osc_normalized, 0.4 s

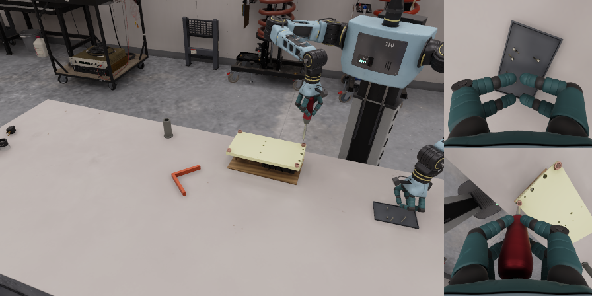R 439 -119 258, -1 3 -100, 91 -42 -2, 8, tips 19 -14 129, 19 11 128, -19 10 127, -19 -11 128. L 492 331 46, 16 -6 -99, -75 -66 -8, 4, tips 19 10 109, 19 -10 109, -19 -11 109, -19 10 109. Base. Camera 1558 374 929, -62 -52 -59, -65 76 0

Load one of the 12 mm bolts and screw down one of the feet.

[0.000, 0.000, 0.000, 0.000, 0.000, 0.000, 1.00, 0.000, 0.000, 0.000, 0.000, 0.000, 0.000, 0.000, 0.000, 0.000, 0.000, 0.000, 0.000, 0.067, 0.061, -0.053, -0.079, 0.013, 0.670, 0.93, 0.000, 0.000, 0.000, 0.000, 0.000, 0.000, 0.000, 0.000, 0.000, 0.000, 0.000, 0.000, 0.000, 0.000, 0.000]
